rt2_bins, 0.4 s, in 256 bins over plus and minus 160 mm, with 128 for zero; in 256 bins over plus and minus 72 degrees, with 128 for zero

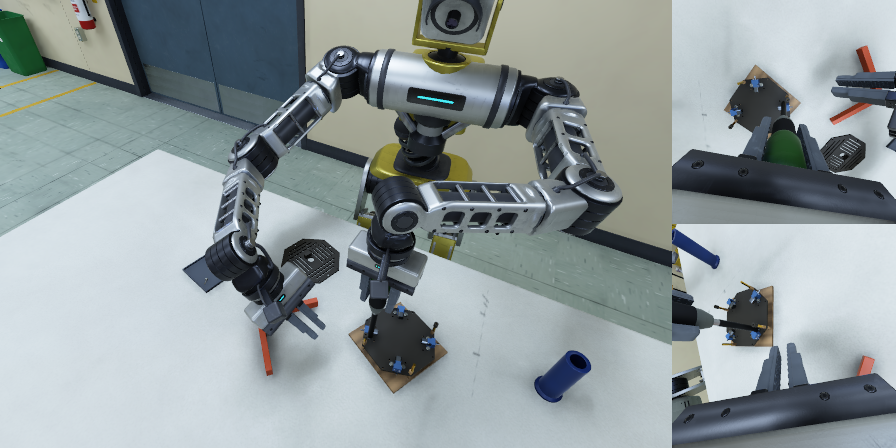R 542 -102 87, -9 61 -79, 84 -38 -39, 10. L 492 -5 156, 1 -1 -100, -17 -98 1, 36. Base. Camera 856 24 658, -70 -21 -68, -32 95 4

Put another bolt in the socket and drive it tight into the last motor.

0 125 101 128 115 138 105 208 128 128 128 128 128 128 194 128 128 128
